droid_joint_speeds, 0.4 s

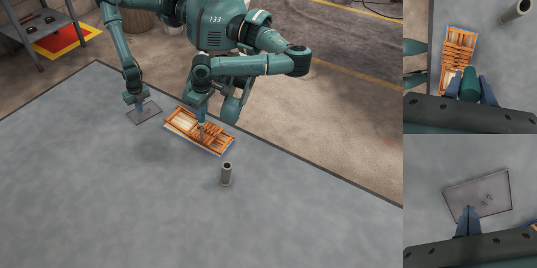R joints 116 16 -145 101 -66 42 172, 443 -132 799, 0 0 -100, -94 34 0, 2. L joints 112 49 -105 109 -76 87 -32, 431 207 964, -1 0 -100, 100 1 -1, 34. Torso joints 333. Base. Camera 1038 621 1704, -53 -37 -76, -57 82 0

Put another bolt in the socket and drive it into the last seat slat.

[0.01, 0.10, 0.17, 0.04, 0.00, 0.10, -0.53, 1.00, -0.03, 0.00, -0.01, 0.01, -0.03, -0.03, 0.00, 1.00, 0.000, 0.000, 0.000, 0.000]
